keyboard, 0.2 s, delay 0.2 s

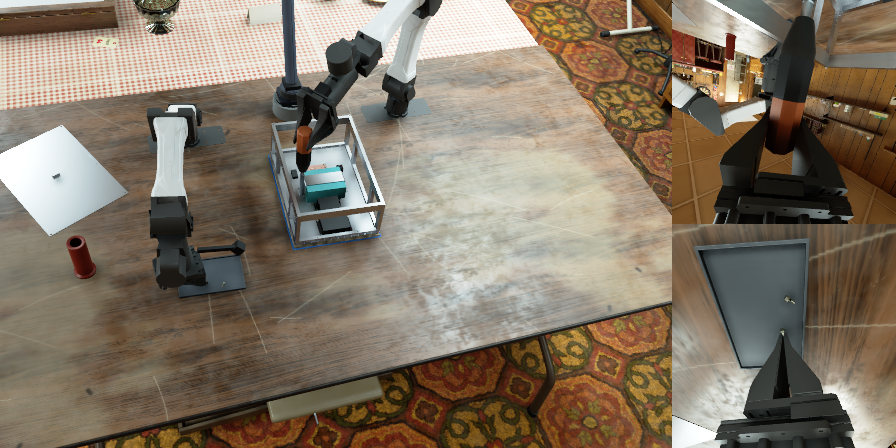R -182 1295 854, 4 100 1, 37 0 -93, 2. L 25 1103 1120, -54 34 -77, 82 -1 -57, 34. Camera 2071, 7 78 63, 100 -9 0

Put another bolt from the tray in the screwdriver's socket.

R> x2 L> x10
